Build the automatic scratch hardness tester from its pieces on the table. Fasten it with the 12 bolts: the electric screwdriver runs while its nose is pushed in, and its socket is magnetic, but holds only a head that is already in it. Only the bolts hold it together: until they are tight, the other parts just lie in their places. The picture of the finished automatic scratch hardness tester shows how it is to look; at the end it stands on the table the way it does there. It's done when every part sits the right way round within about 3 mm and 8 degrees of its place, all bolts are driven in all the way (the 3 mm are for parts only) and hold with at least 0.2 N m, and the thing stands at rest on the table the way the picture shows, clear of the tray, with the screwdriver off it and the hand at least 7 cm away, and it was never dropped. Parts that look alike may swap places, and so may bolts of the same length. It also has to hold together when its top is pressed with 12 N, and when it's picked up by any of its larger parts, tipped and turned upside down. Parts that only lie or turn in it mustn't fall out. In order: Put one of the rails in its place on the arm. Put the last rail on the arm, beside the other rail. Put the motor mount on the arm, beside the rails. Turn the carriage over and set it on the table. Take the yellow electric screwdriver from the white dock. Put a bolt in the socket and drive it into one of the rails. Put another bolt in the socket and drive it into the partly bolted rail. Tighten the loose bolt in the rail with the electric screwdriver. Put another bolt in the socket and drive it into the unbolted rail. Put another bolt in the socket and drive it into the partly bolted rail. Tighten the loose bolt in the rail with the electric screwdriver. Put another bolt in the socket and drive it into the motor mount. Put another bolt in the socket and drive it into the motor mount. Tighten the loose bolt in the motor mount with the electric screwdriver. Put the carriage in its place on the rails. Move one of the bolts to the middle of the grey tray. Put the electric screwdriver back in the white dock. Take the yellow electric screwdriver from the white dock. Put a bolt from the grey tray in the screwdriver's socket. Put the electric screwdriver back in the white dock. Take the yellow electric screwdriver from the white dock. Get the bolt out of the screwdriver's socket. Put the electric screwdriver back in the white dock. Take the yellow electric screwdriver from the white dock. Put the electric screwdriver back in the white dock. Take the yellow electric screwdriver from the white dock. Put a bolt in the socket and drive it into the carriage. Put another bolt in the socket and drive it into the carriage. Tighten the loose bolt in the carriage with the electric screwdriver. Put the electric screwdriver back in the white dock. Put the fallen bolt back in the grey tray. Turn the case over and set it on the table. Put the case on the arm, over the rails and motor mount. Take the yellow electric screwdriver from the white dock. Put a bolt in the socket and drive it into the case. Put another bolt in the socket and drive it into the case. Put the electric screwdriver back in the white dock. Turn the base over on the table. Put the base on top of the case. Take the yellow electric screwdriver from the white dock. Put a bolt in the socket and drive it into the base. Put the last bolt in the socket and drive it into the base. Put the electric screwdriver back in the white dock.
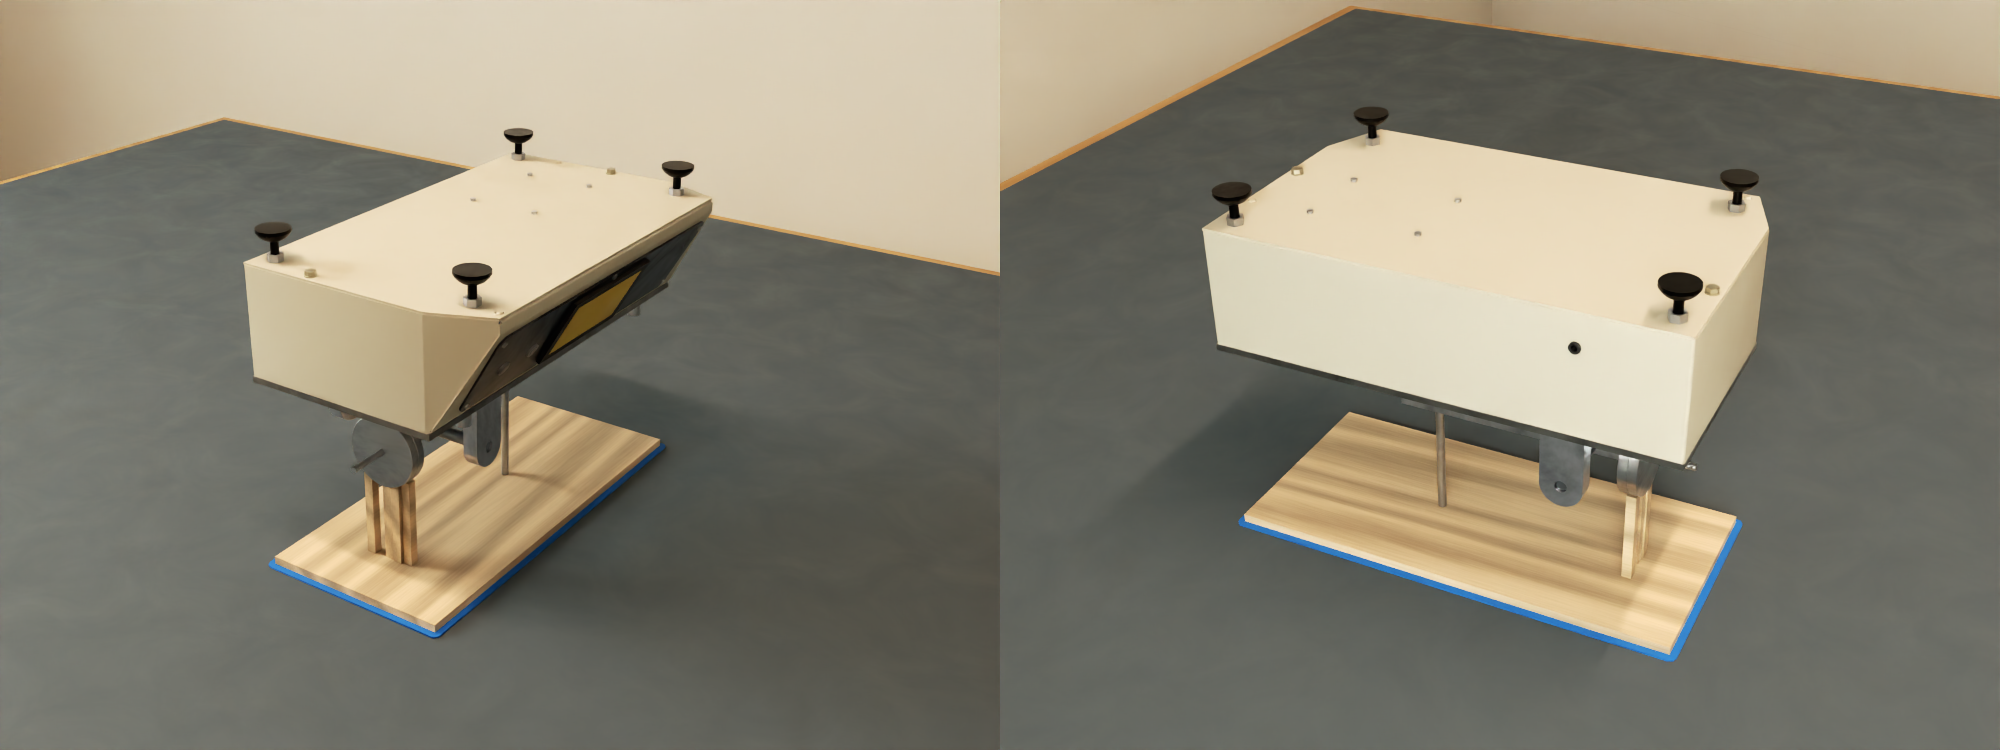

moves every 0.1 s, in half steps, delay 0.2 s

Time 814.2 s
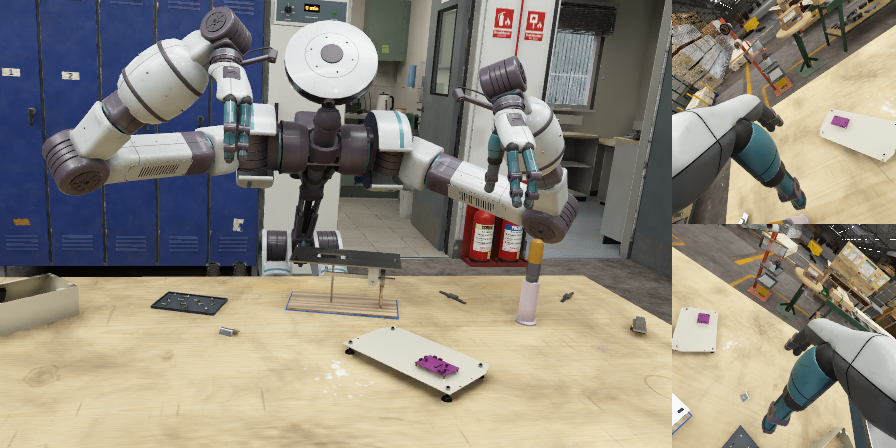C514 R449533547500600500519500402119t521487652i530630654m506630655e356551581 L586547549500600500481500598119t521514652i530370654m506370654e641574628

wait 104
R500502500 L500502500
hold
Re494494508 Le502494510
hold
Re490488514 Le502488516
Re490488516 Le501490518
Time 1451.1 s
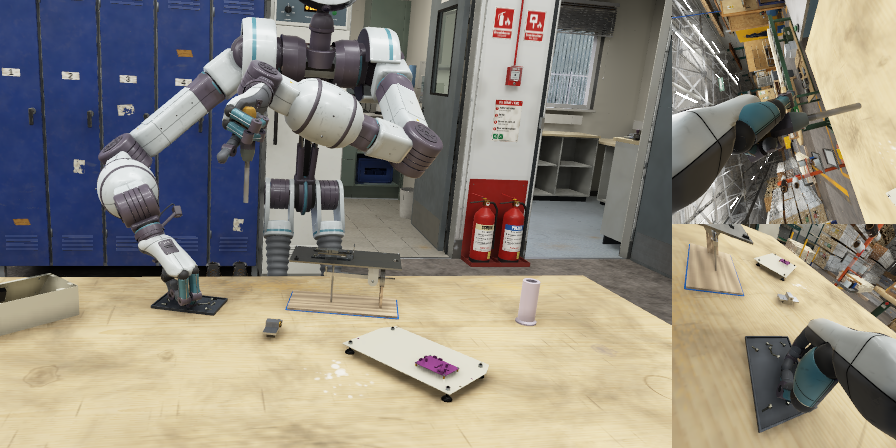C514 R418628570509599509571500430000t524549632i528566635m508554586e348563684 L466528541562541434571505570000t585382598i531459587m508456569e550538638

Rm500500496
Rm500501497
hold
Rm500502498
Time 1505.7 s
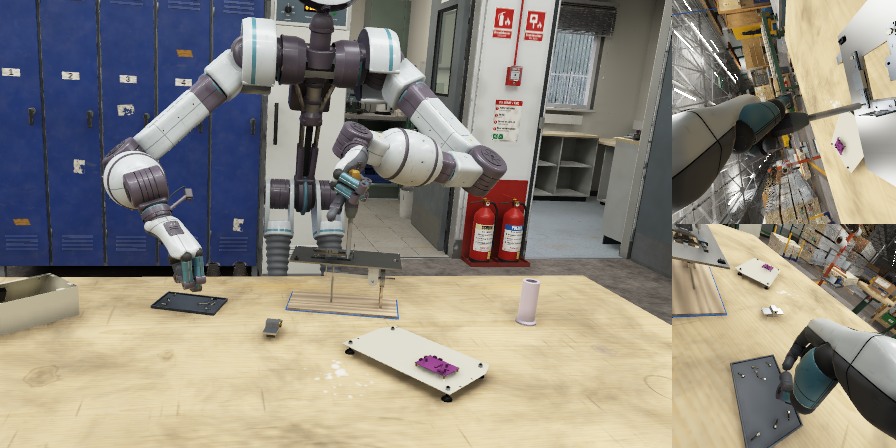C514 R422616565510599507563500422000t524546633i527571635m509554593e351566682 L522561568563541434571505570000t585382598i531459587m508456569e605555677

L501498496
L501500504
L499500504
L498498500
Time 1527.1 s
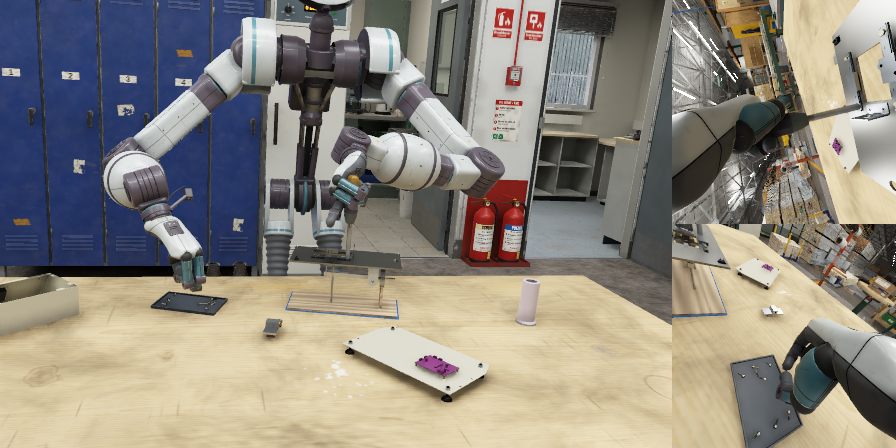C514 R422616565510599507563499422000t524546633i527571635m509554593e351566682 L522564568563541434571505571000t585382598i531459586m508456569e604556678

hold
hold
hold
hold
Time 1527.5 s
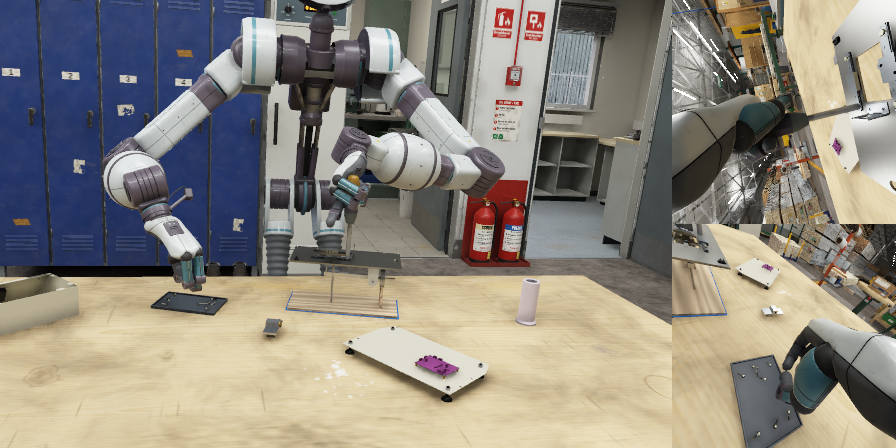C514 R422616565510599507563499422000t524546633i527571635m509554593e351566682 L522564568563541434571505570000t585382598i531459586m508456569e604556678

L500502500
L500498500
L502496500500500500500
hold
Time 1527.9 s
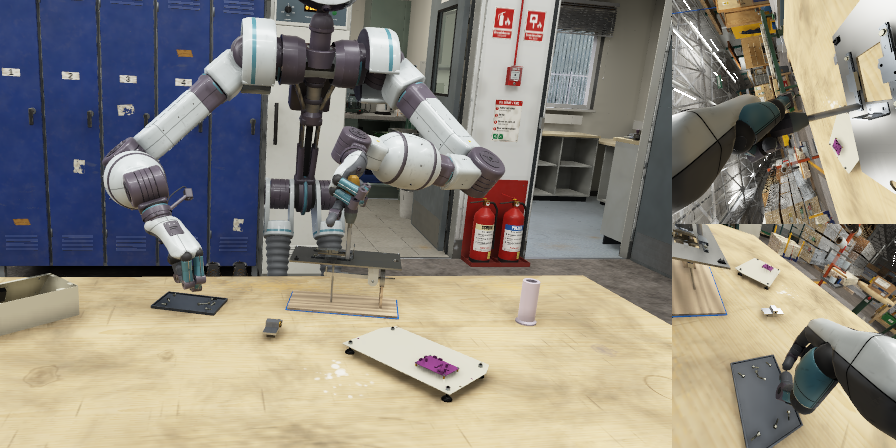C514 R422616565510599507563500422000t524546633i527571635m509554593e351566682 L522564568563541434571505570000t585382598i531459586m508456569e604556678

hold
L500498500
hold
hold
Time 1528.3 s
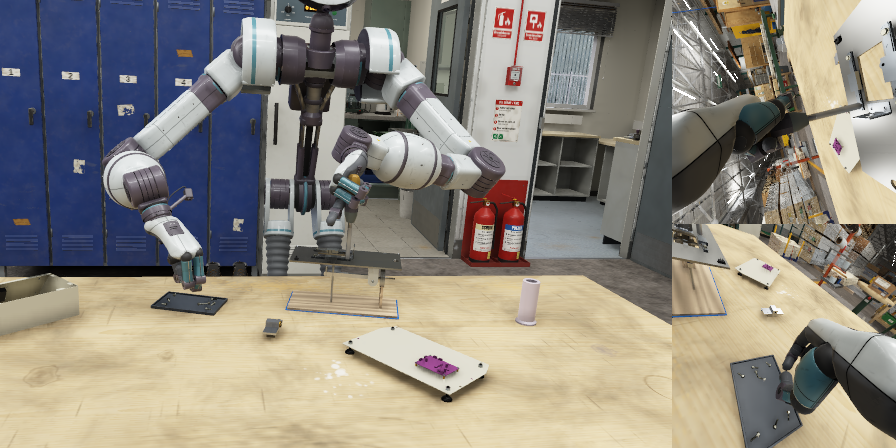C514 R422616565510599507563499422000t524546633i527571635m509554593e351566682 L522563568563541434571505571000t585382598i531459586m508456569e604556678

hold
hold
hold
hold
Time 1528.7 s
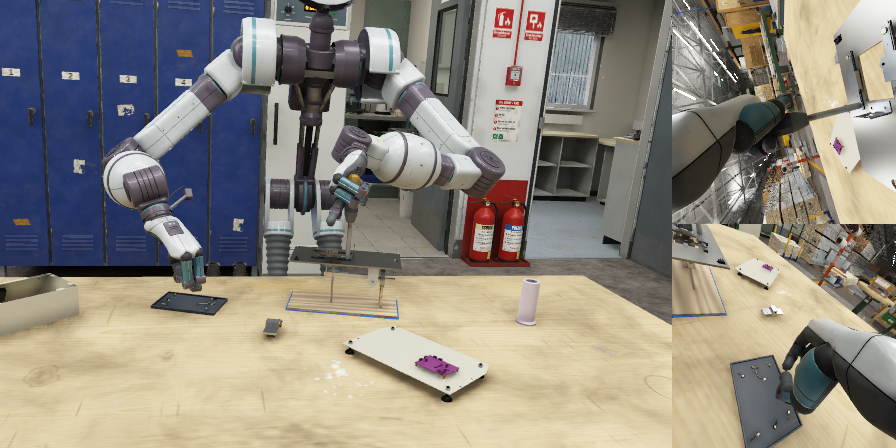C514 R422616565510599507563499422000t524546633i527571635m509554593e351565682 L522563568563541434571505571000t585382598i531459586m508456569e604556678

hold
hold
hold
hold
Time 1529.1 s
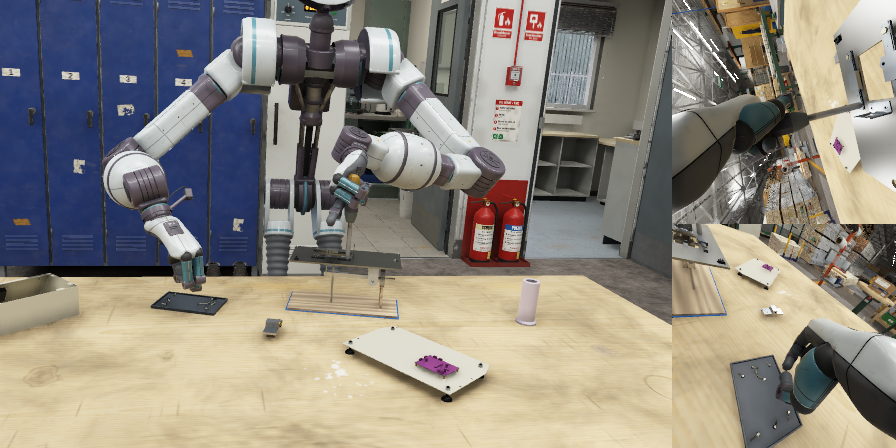C514 R422616565510599507563499422000t524546633i527571635m509554593e351565682 L522563568563540434571505571000t585382598i531459586m508456569e604556678

hold
hold
hold
hold
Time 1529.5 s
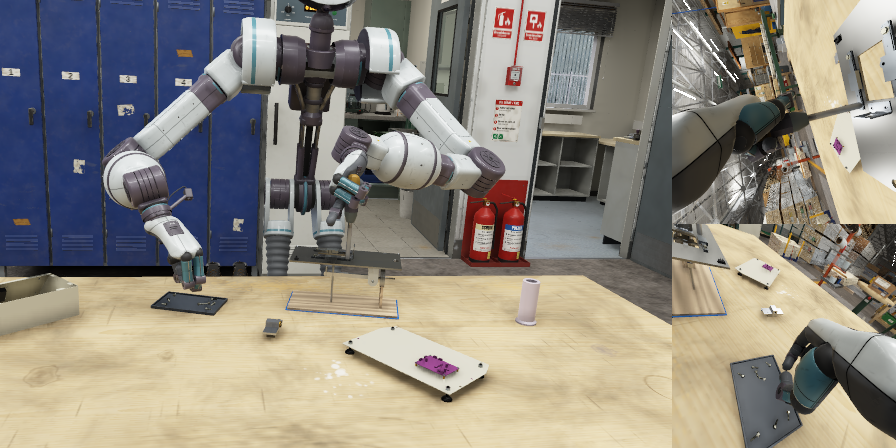C514 R422616565510599507563500422000t524546633i527571635m509554593e351565682 L522563568563540434571505571000t585382598i531459586m508456569e604556678

hold
hold
hold
hold
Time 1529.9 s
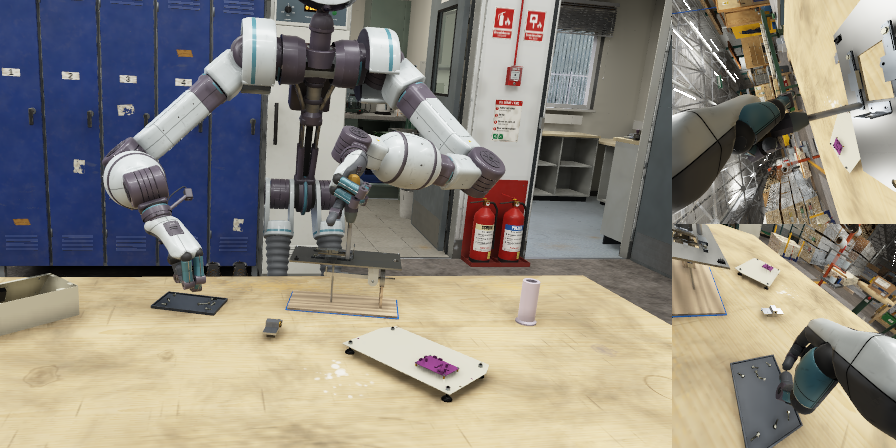C514 R422616565510599507563500422000t524546633i527571635m509554593e351565682 L522563568563540434571505571000t585382598i531459586m508456569e604556678

hold
hold
hold
hold
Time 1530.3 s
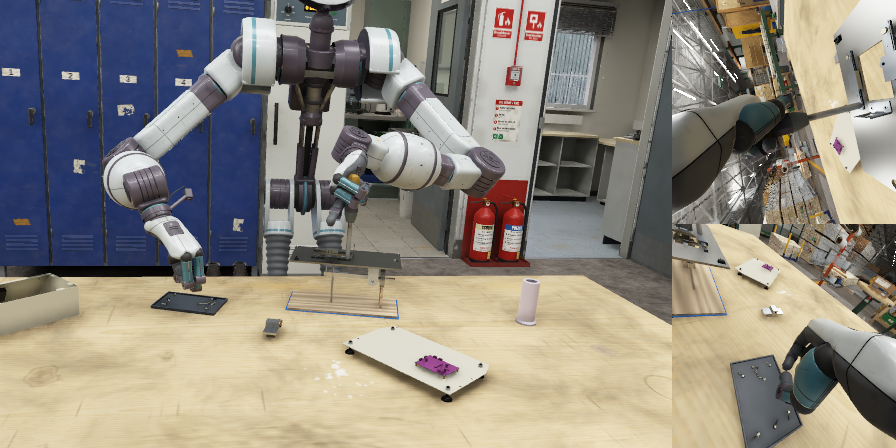C514 R422616565510599507563500422000t524546633i527571635m509554593e351566682 L522563568563541434571505571000t585382598i531459586m508456569e604556678

L500498500
L500494500
L496488501
L491482502
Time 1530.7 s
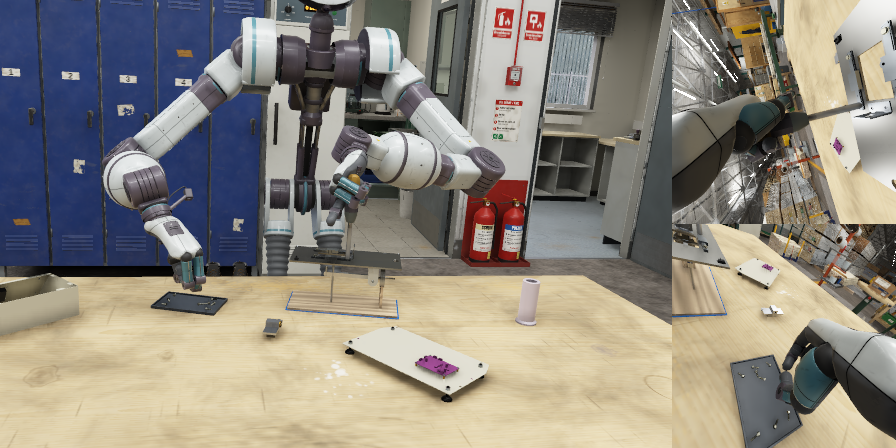C514 R422616565510599507563500422000t524546633i527571635m509554593e351566682 L522563568563541434571505571000t585382598i531459586m508456569e604556678

L479484504
L467490504e478500477
L451494503
L438496502502500502500
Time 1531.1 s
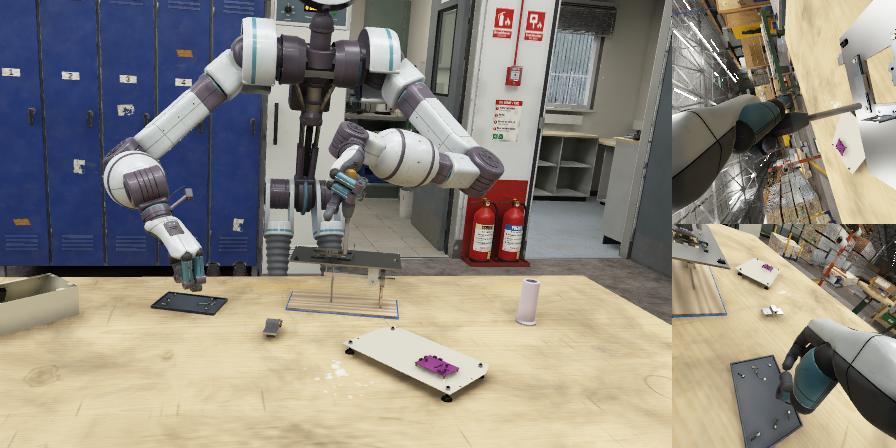C514 R422616565510599507563500422000t524546633i527571635m509554593e351565682 L519560568563540434571505570000t585382598i531459586m508456569e602556676

L438502504
L446502504
L463502503
L479500502
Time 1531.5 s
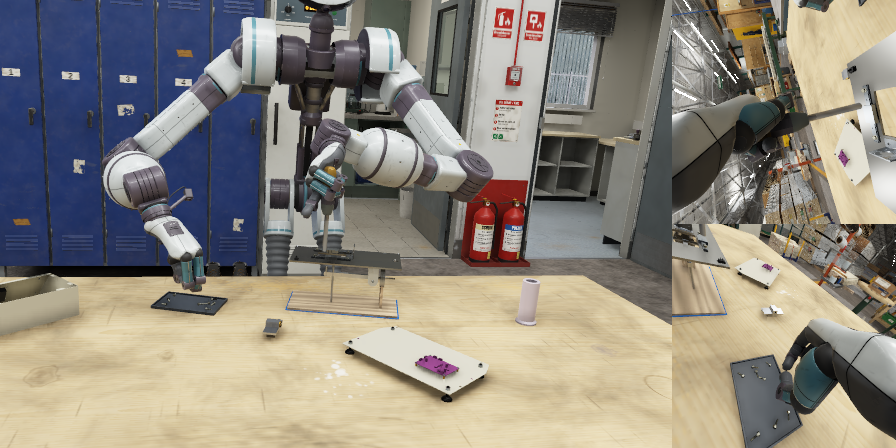C514 R422616565510599508563500422000t524546633i527571635m509554593e351566682 L507560569563541434571505570000t585382598i531459586m508456569e594558670

L491502502
hold
hold
hold
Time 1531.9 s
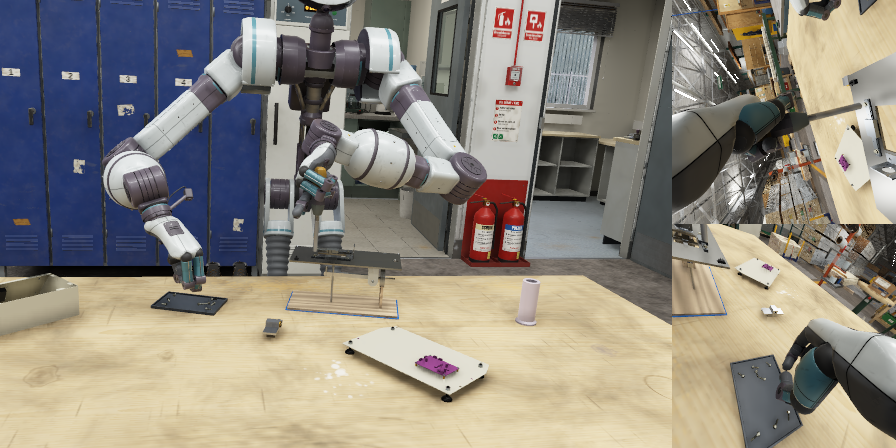C514 R422616565510599507563500422000t524546633i527571635m509554593e351566682 L503561569563541434571505570000t585382598i531459586m508456569e589560668

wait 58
L500500500
L500504500e503496496
L500508502
L500508502500500500500
L500506500
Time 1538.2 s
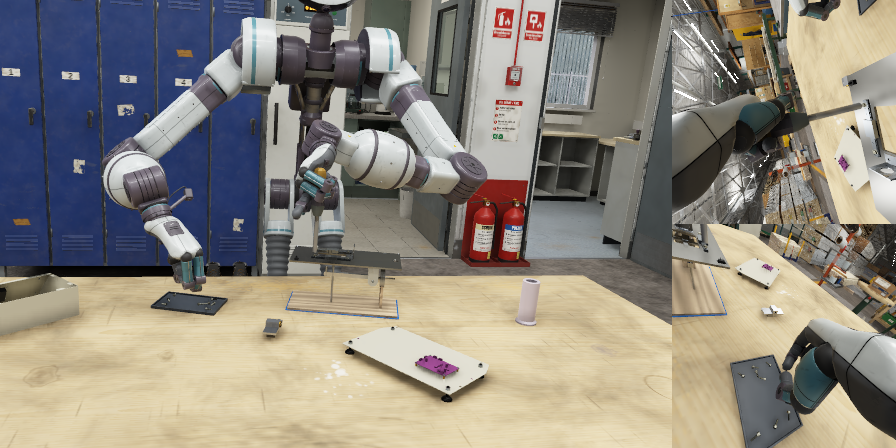C514 R422616565510599508563500422000t524546633i527571635m509554593e351566682 L503561569563541434571505570000t585382598i531459586m508456569e589560668

L500504500
L500504500500500500500
L500508502
L500512502498500498500
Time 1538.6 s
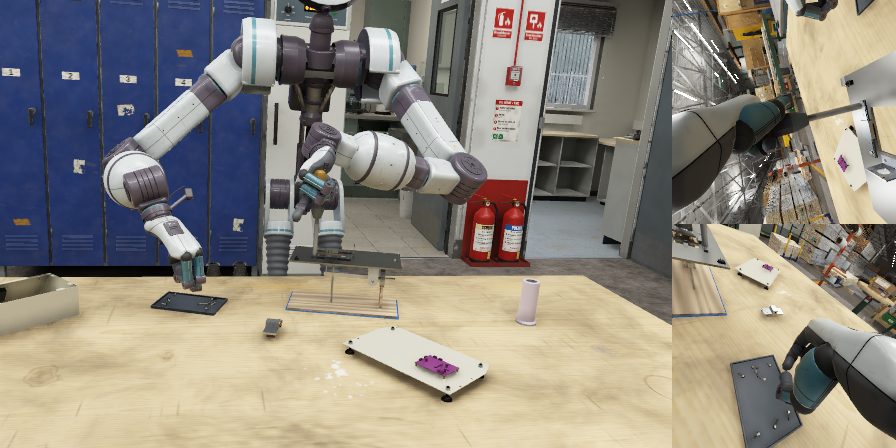C514 R422616565510599507563499422000t524546633i527571635m509554593e351566682 L503562569563541434571505570000t585382598i531459586m508456569e589560669

L500512500
L500510500
hold
L500504498
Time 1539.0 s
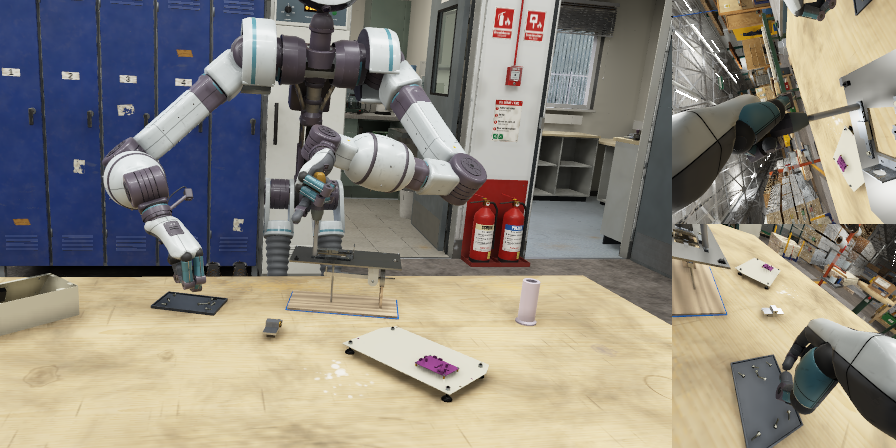C514 R422616565510599507563500422000t524546633i527571635m509554593e351566682 L503564569563540434571505570000t585382598i531459586m507456569e589561669

L501504496
L500504498
L500506502
L500506500
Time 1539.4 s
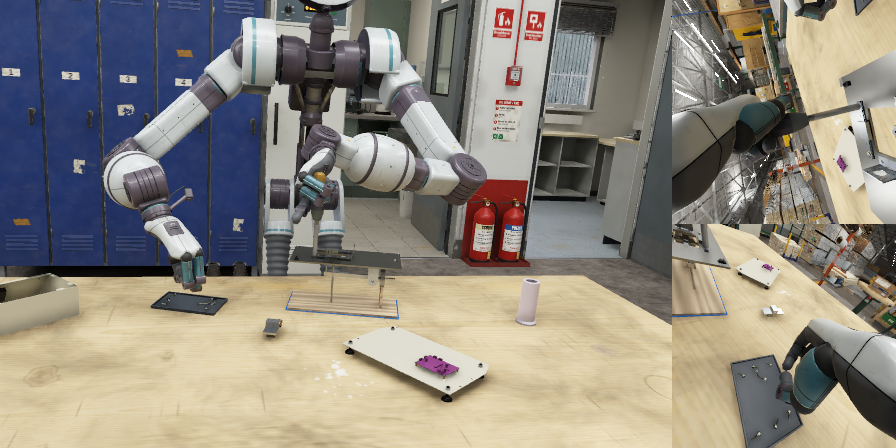C514 R422616565510599507563500422000t524546633i527571635m509554593e351566682 L503564569563541434571505570000t585382598i531459586m507456569e589561669

L499506496
L500504498
L502504500
hold
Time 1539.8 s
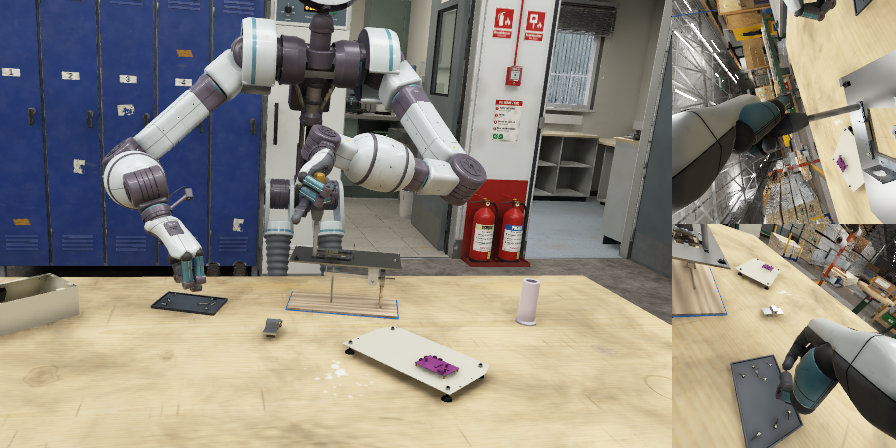C514 R422616565510599507563500422000t524546633i527571635m509554593e351566682 L503564569563541434571505570000t585382598i531459586m507456569e589561669

L498506500
L500506500
hold
hold
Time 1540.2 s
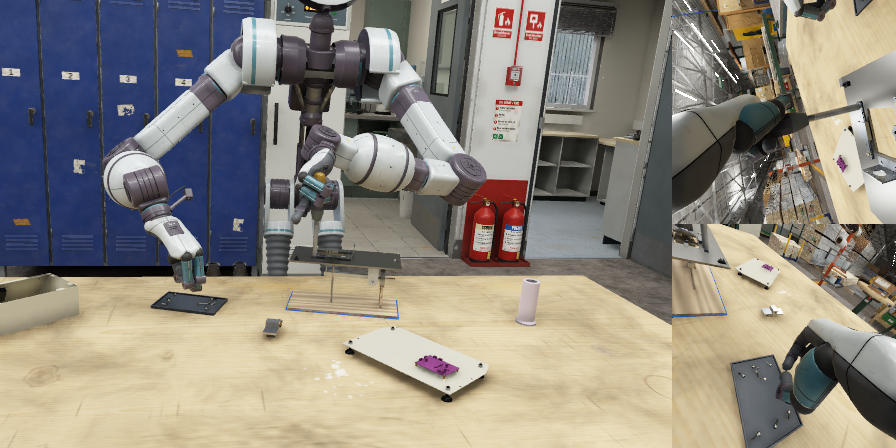C514 R422616565510599507563500422000t524546633i527571635m509554593e351566682 L503564569563540434571505570000t585382598i531459586m507456569e589561669

hold
hold
hold
hold
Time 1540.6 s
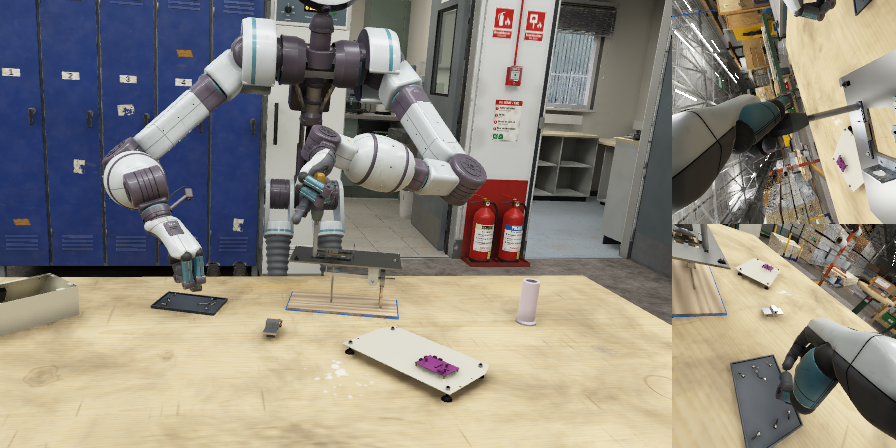C514 R422616565510599507563500422000t524546633i527571635m509554593e351566682 L503564569563540434571505571000t585382598i531460585m508456568e589561669

hold
hold
L500506498
hold
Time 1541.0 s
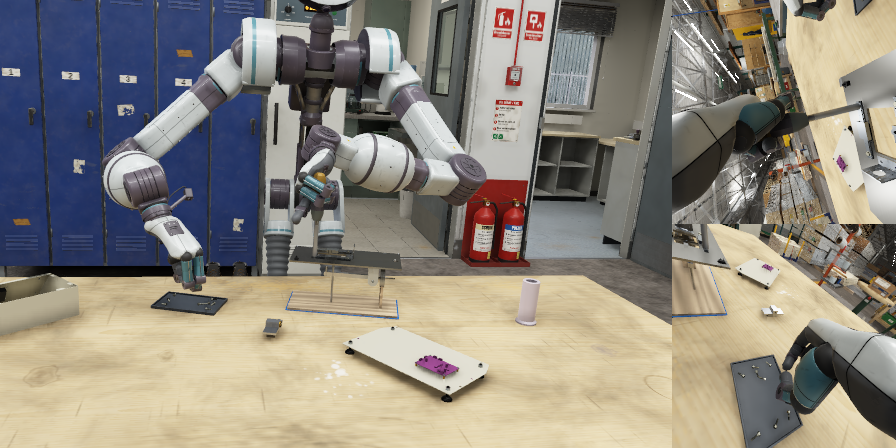C514 R422616565510599507563500422000t524546633i527571635m509554593e351566682 L503564569563540434571505570000t585382598i531459586m508456569e589561669

hold
hold
hold
hold
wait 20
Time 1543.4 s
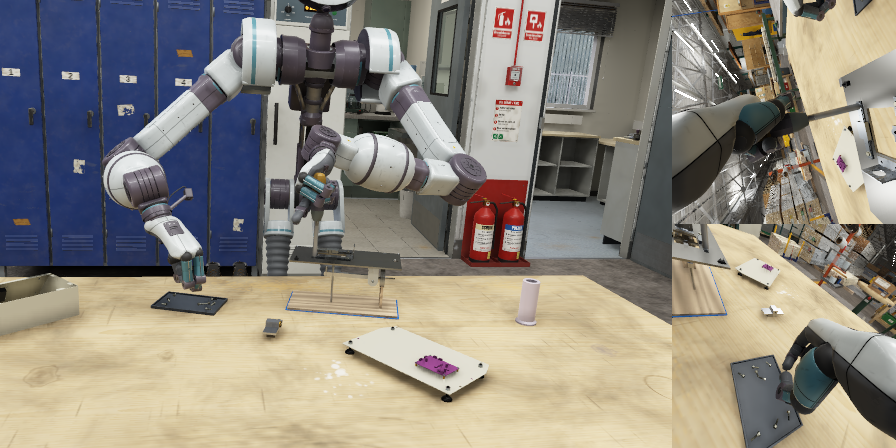C514 R422616565510599507563499422000t524546633i527571635m509554593e351566682 L503564569563541434571505570000t585382598i531459586m508456569e589561669

L500504500
L500500500
L502498500
L500498500500500500500
L500500500
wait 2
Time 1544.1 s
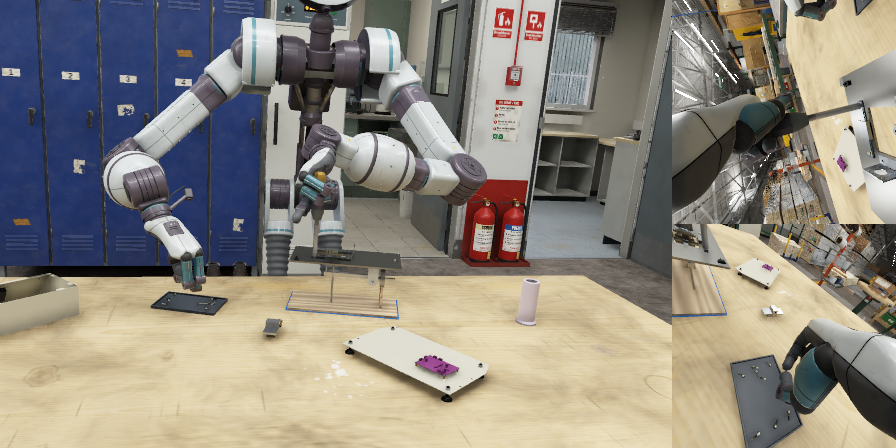C514 R422616565510599507563500422000t524546633i527571635m509554593e351566682 L503563569563541434571505570000t585382598i531459586m508456569e589561669

hold
hold
hold
hold
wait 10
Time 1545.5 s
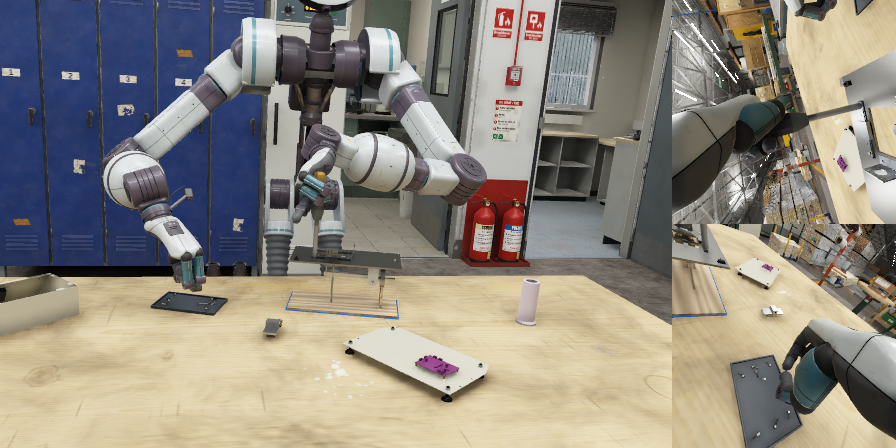C514 R422616565510599507563500422000t524546633i527571635m509554593e351566682 L503563569563541434571505570000t585382598i531459586m508456569e589561669

hold
hold
hold
hold
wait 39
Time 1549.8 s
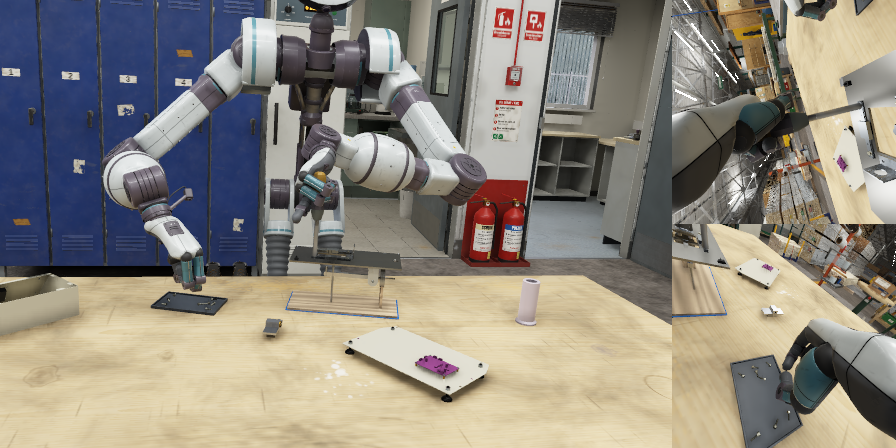C514 R422616565510599507563500422000t524546633i527571635m509554593e351566682 L503563569563541434571505570000t585382598i531459586m508456569e589561669

hold
hold
hold
hold
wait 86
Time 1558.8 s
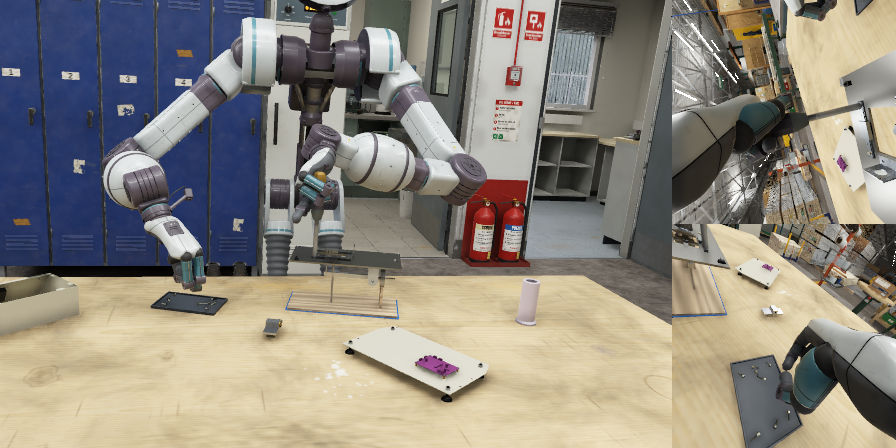C514 R422616565510599507563500422000t524546633i527571635m509554593e351566682 L503563569563541434571505570000t585382598i531459586m508456569e589561669

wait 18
R497502504500502500500t500497500i500503500 L500500500
R489506514500508500500 L500496500
R476512528500516502500t500497500 L500486500
R460520547500528502500 L496468499
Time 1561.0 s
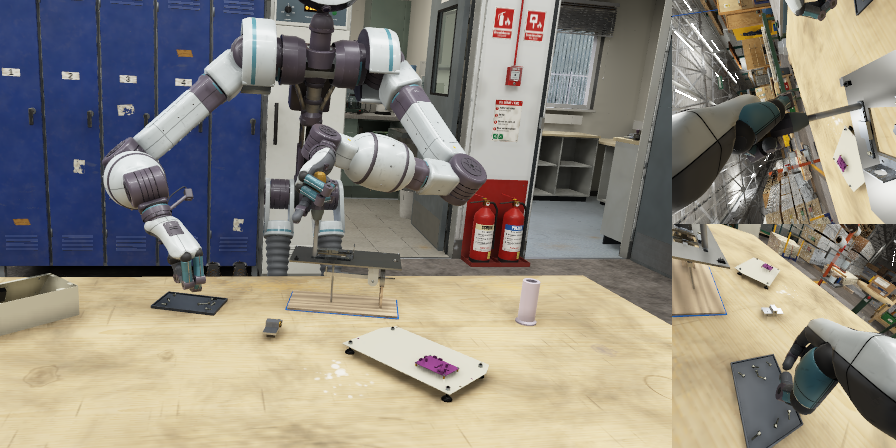C514 R422616565510599507562500422000t524545633i527573635m509554593e351566682 L503563569563541434571505570000t585382598i531459586m508456569e589561669

R452524560500534500500 L489448496e493476474
R452530560500536500500 L476442487
R460530547500530500500 L461438472502500500500
R474530530500518500500 L443442458
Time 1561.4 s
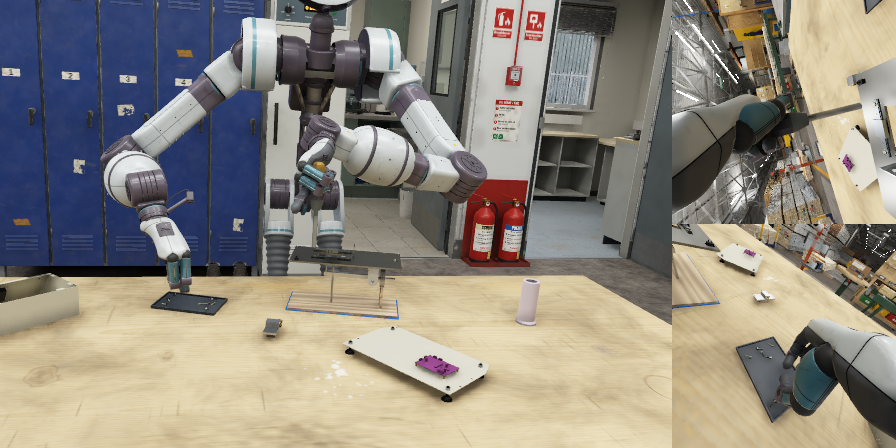C514 R413620575511599505545500410001t524543633i527574635m509554593e345565695 L501556568563540433571506570000t585382598i531459586m508456569e588559667

R487524514500510500500 L430442450
R497518506 L427448447e424466440
R502510502 L425450447
R502502498 L425448447
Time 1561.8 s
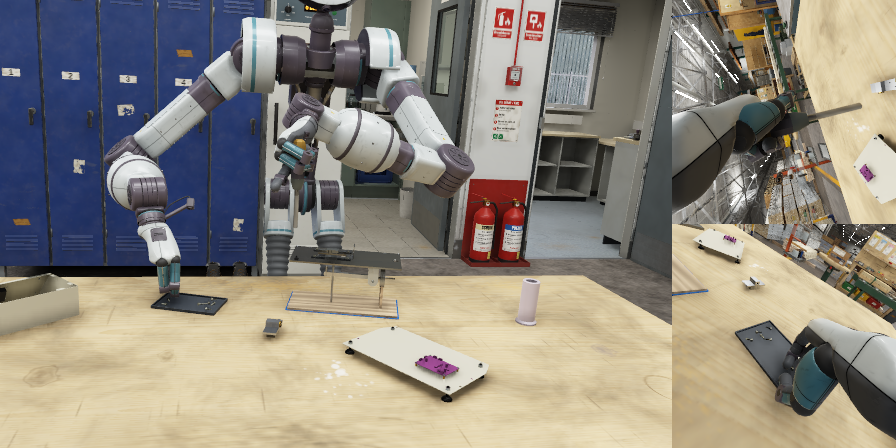C514 R409626581512599504533500405001t524543633i527574635m509554593e344567706 L489544559563540434571505570000t585382598i531459586m508456569e576553655

R503500496 L427452447
R504498491 L433452448e431460458
R507498487 L442458454
R509500485 L457470467
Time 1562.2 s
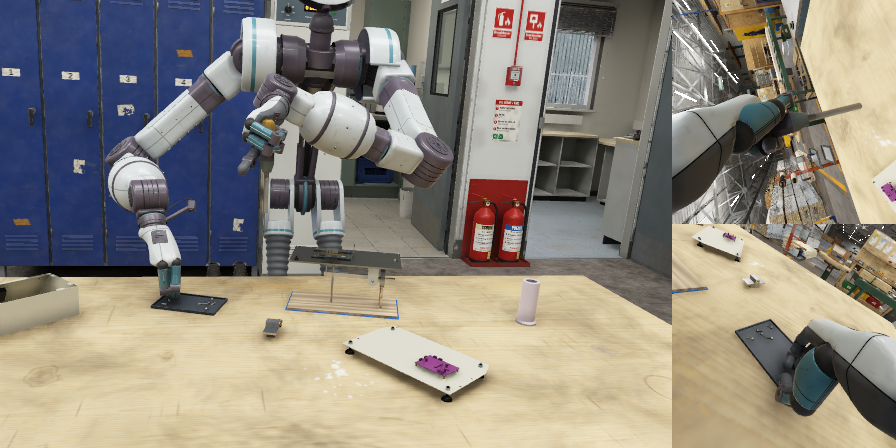C514 R409626580511599504533500405001t524543633i527574635m509554593e345568706 L474533548564540434570504571000t585382598i531459586m508456569e559546644

R511498486 L475482483
R511498488 L491490494
R509498485 L500496500500502502500
R507500485
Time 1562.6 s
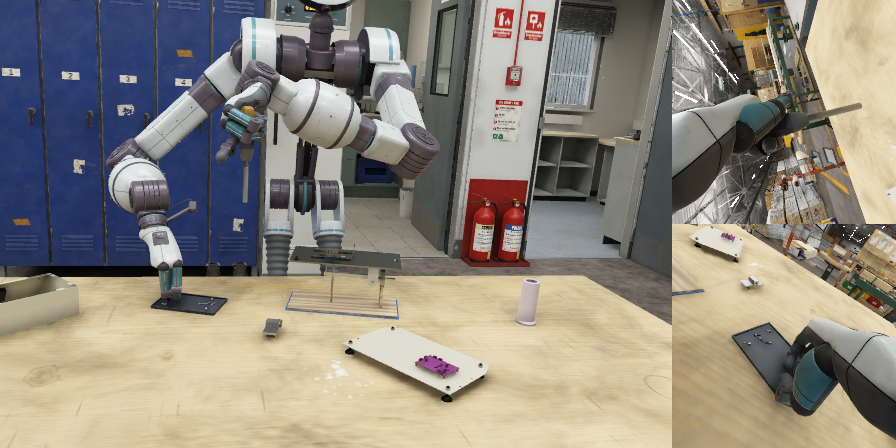C514 R411626577511599504533500406001t524543633i527574635m509555593e346569703 L465528542563540434571505571000t585382598i531459586m508456569e549539639

R507502485
R509502485
R509500485
R509498487
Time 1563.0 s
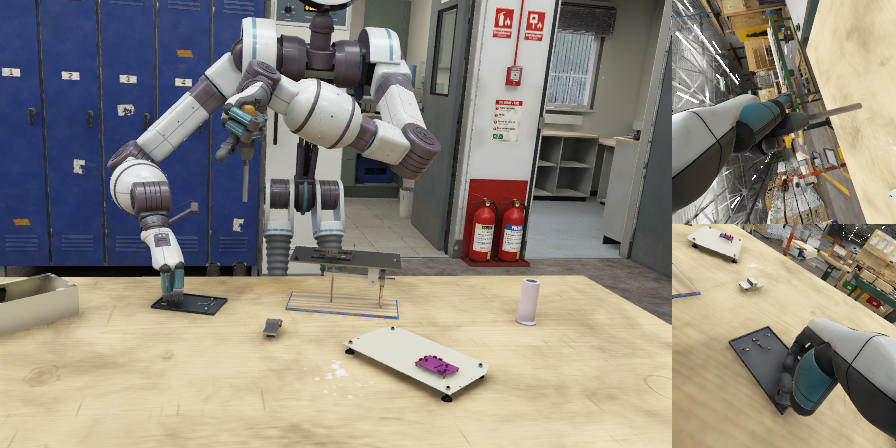C514 R413626574512599504533500406001t524543633i527574635m509554593e348570700 L466528542563540433571505570000t585382598i531459586m508456569e549539639

R507498487
R507498487
R506500489
R505500493
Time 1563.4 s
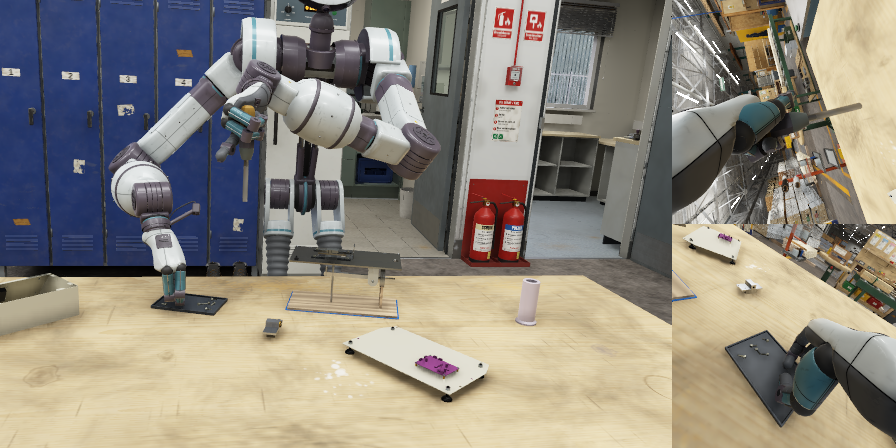C514 R414626571511599504533500405001t524543633i527574635m509555593e350571697 L466528542563540433571505570000t585382598i531459586m508456569e549539639

R503498496
R500492498
R500486502500506502500t500503500i500498500
R499482504500518502500t500502500i500499500
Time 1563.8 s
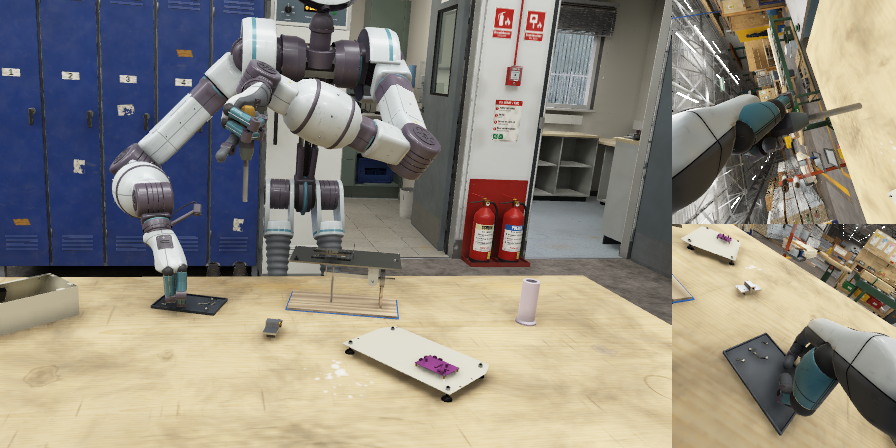C514 R415626570511599504533500405001t524543633i527574635m509554593e351572695 L466528542563540433571505570000t585382598i531459586m508456569e549539639

R498482508500532500500t500502499m500500498
R495484513500548500500t500502499i500499499m500500496
R497488518500560500500i500499500
R496490520500566502500t500501500i500499500m500500496
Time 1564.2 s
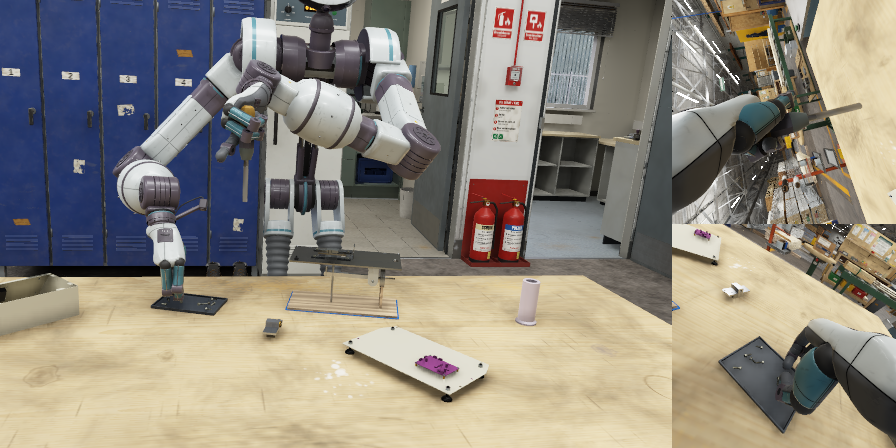C514 R415622570512599502516500401000t524545633i527573635m509555592e353574697 L466528542563540433571505570000t585382598i531459586m508456569e549539639

R497490518500568502500
R497490518500568502500
R498490520502568502500t500501500
R498490520501568504500
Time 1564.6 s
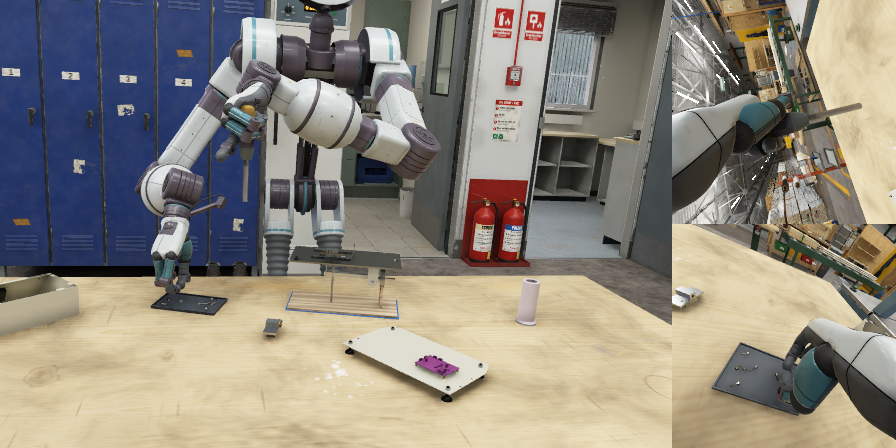C514 R414620574513599496469500405000t524546632i527572635m509555587e366585705 L466528542563540433571505570000t585382598i531459586m508456569e549539639

R499490518501568504500
R499492518501568504500i500499500
R497492518502566502500e586526476
R497494516502564502500
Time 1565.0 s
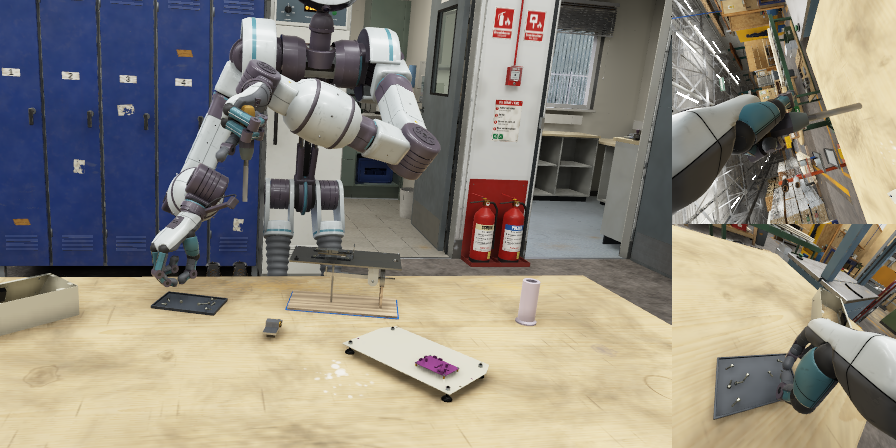C514 R412618578509599491427501431000t524547632i527572635m509555587e385595706 L466528542563540433571505570000t585382598i531459586m508456569e549539639

R497494514504556503500t500499501m500500503
R500496510504542503500
R501496506502526502500
R502498502502512502500m500500503
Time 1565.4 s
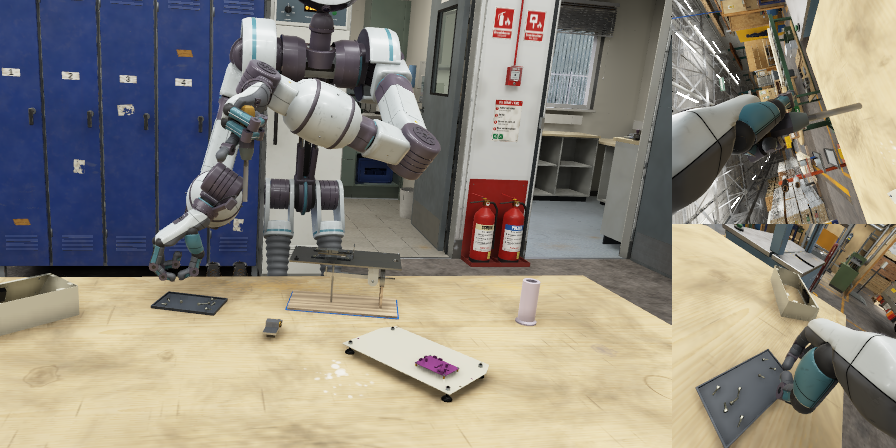C514 R411616581505599488405501468000t524547633i527571635m509554588e403600702 L466528542563540433571505570000t585382598i531459586m508456569e549539639

hold
hold
Rm500500502
hold
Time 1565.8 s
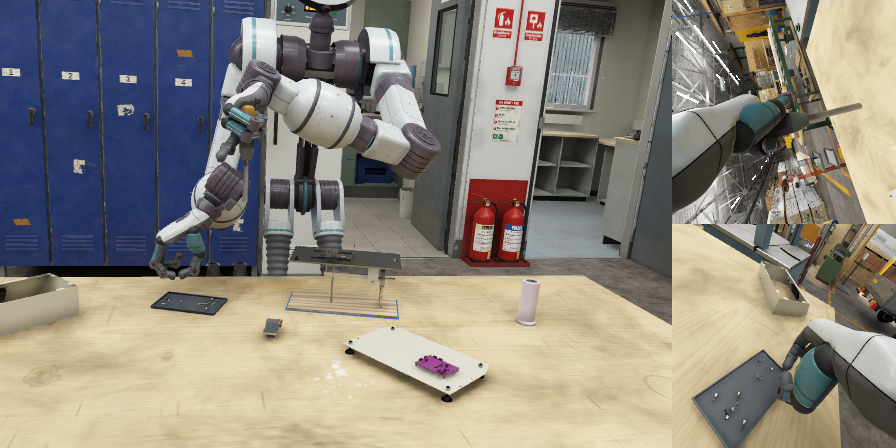C514 R411616581503599489403500476000t524546633i527571635m509554592e407601699 L466528542563540433571505570000t585382598i531459586m508456569e549539639

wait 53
R500504498
R504512489500498500500
R508524479500494500500e496498491
R514538472500492500500
R514544472500494500500
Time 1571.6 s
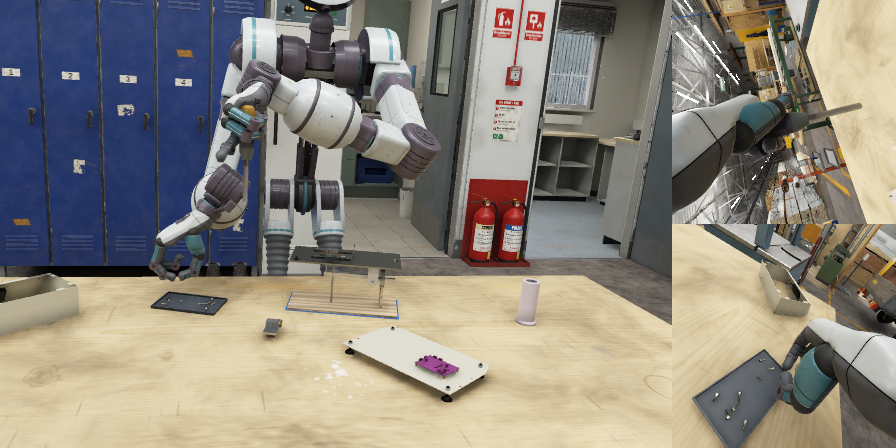C514 R412617580503599489403500475000t524546633i527571635m509554593e407601699 L466528542563540433571505570000t585382598i531459586m508456569e549540639

R512536480498496500500
R506524489
R503516496
R502508498
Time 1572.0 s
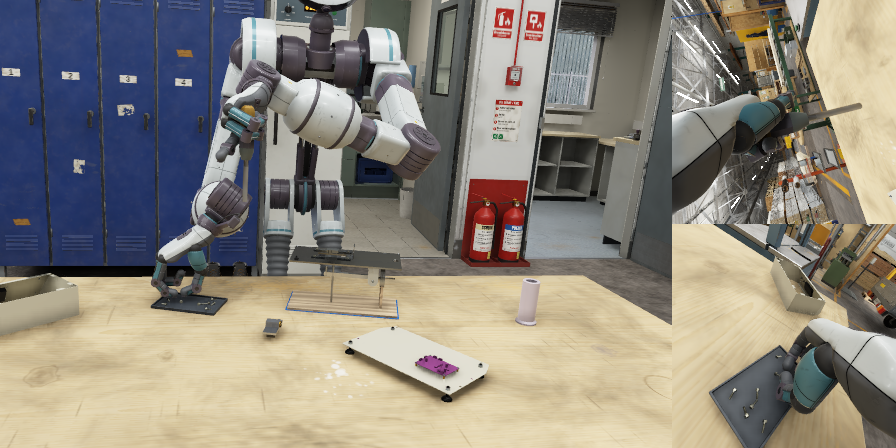C514 R414625575503599489404500471000t524546633i527571635m509554593e408600697 L466528541563540433571505570000t585382598i531459586m508456569e549540639

hold
hold
hold
Rt500499500
L500498500
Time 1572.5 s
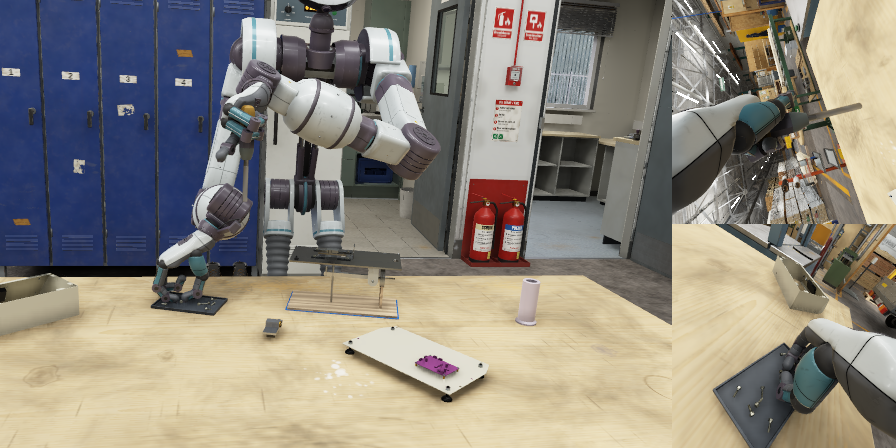C514 R415627574504599489404500471000t524546633i527571635m509554593e409601697 L466528542563540433571505570000t585382598i531459586m508456569e549540639

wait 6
R500502500
hold
hold
hold
R500502500
Rt500503501i500497501
Rt500504501i500496501
Ri500496500
Rt500501500i500499500
Rt500501499i500498499m500500499
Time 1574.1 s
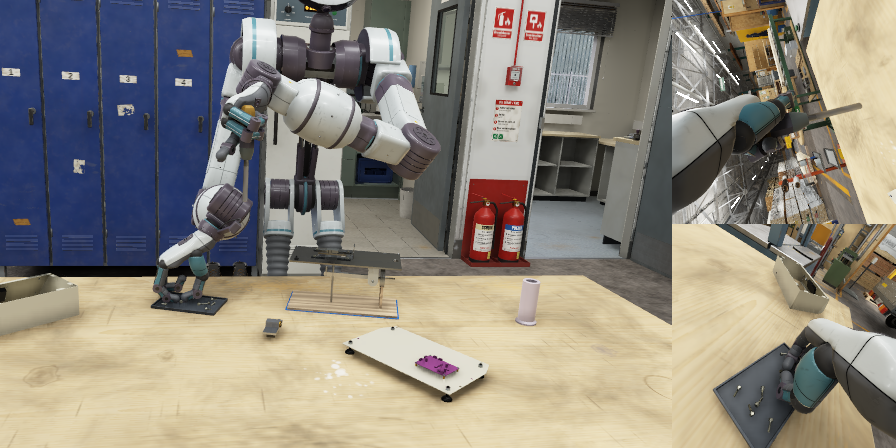C514 R415627574504599488404500471000t524548633i527569635m509554593e409601697 L466528542563540433571505570000t585382598i531459586m508456569e549540639

Rt501503498i501496498m500499496
Rt501504498
Rm500499496
R500502500t500502499i500498499m500500496
